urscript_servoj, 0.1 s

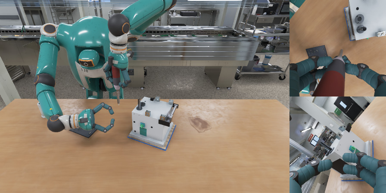R joints 69 8 -41 43 -46 66 -139, 507 188 152, -22 98 -1, 64 13 -76, 18, tips 0 -18 129, 12 16 131, -12 17 130. L joints 139 68 -122 99 -48 72 89, 465 207 290, -9 -12 -99, 65 75 -15, 21, tips 0 19 129, 12 -17 131, -12 -21 130. Torso joints 458. Base. Camera 1057 323 607, -84 0 -54, 0 100 0
servoj([1.2020, 0.1454, -0.7072, 0.7429, -0.8063, 1.1496, -2.4230]) # right
rq_move(220) # right
set_thumb([0.000, -0.018, 0.129]) # right
set_index([0.012, 0.016, 0.131]) # right
set_middle([-0.012, 0.017, 0.130]) # right
servoj([2.4230, 1.1917, -2.1230, 1.7205, -0.8377, 1.2582, 1.5471]) # left
rq_move(212) # left
set_thumb([0.000, 0.019, 0.129]) # left
set_index([0.012, -0.017, 0.131]) # left
set_middle([-0.012, -0.021, 0.130]) # left
set_torso([0.458])
set_base([0.000, 0.000, 0.0000])

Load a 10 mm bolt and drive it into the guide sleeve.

servoj([1.1960, 0.1801, -0.7178, 0.7667, -0.8205, 1.1630, -2.4220]) # right
rq_move(207) # right
set_thumb([0.000, -0.022, 0.129]) # right
set_index([0.012, 0.021, 0.131]) # right
set_middle([-0.012, 0.021, 0.130]) # right
servoj([2.4463, 1.3168, -2.1262, 1.8232, -0.8910, 1.3057, 1.4272]) # left
rq_move(243) # left
set_thumb([0.000, 0.008, 0.122]) # left
set_index([0.012, -0.005, 0.124]) # left
set_middle([-0.012, -0.011, 0.125]) # left
